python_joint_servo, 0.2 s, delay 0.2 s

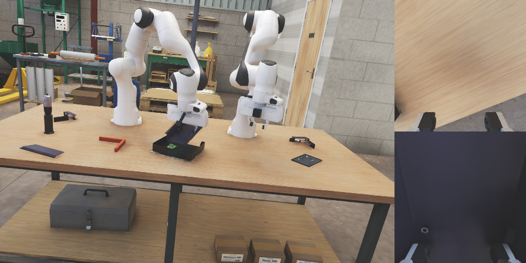R joints 62 22 -19 125 28 42 44, 442 25 118, -18 9 -98, -36 -93 -2, 62. L joints 29 -5 -27 148 -3 37 -25, 500 343 189, 0 -1 -100, 50 87 0, 50. Camera 1781 46 527, -95 2 -30, -1 99 10
right.servo_j([1.086, 0.379, -0.334, 2.175, 0.484, 0.737, 0.761])
right.gripper.move(0.062)
left.servo_j([0.499, -0.089, -0.468, 2.584, -0.058, 0.639, -0.439])
left.gripper.move(0.050)

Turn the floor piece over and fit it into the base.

right.servo_j([1.201, 0.425, -0.386, 2.230, 0.330, 0.548, 0.910])
right.gripper.move(0.074)
left.servo_j([0.498, -0.090, -0.468, 2.584, -0.062, 0.638, -0.435])
